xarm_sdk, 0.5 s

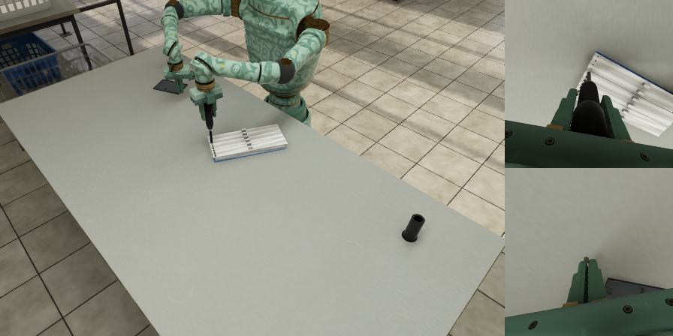R 537 -183 69, -4 -3 -100, 79 -61 -1, 2. L 645 183 168, 1 0 -100, -97 23 -1, 34. Base. Camera 1275 1115 965, -48 -53 -70, -73 68 -1
right.set_servo_cartesian([537.4, -183.2, 68.9, -179.2, 2.5, 52.1])
right.set_gripper_position(14)
left.set_servo_cartesian([644.6, 183.4, 168.2, -179.7, 0.1, -103.3])
left.set_gripper_position(266)
base.move(0.0, 0.0, 0.0)

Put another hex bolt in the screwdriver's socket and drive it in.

right.set_servo_cartesian([559.4, -81.4, 83.2, -178.9, -26.3, 80.6])
right.set_gripper_position(0)
left.set_servo_cartesian([644.4, 183.0, 163.2, -179.7, 0.1, -103.2])
left.set_gripper_position(188)
base.move(0.0, -0.1, 0.0)
